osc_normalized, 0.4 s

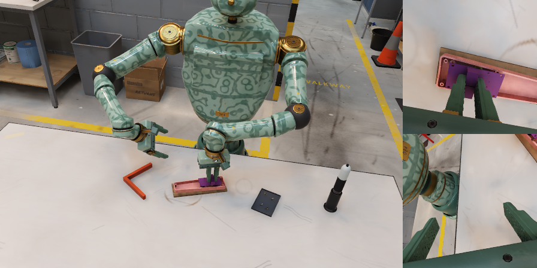R 376 -202 868, -48 59 -65, 87 21 -45, 98. L 467 5 809, 1 0 -100, 35 -94 0, 15. Base. Camera 1409 75 1739, -79 -10 -61, -16 99 5

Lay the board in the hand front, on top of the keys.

[0.000, 0.000, 0.000, 0.000, 0.000, 0.000, -0.78, 0.008, 0.006, -0.037, 0.000, 0.000, 0.000, 0.83, 0.000, 0.000, 0.000]
